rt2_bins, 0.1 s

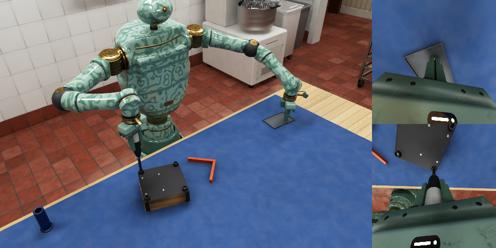R 457 -349 225, 0 0 -100, 26 -96 0, 30. L 536 510 15, 0 0 -100, 75 -66 0, 2. Base. Camera 1365 -722 1008, -67 46 -59, 59 81 -5

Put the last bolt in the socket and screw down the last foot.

0 128 128 126 128 128 128 255 128 128 128 128 128 128 254 128 128 128
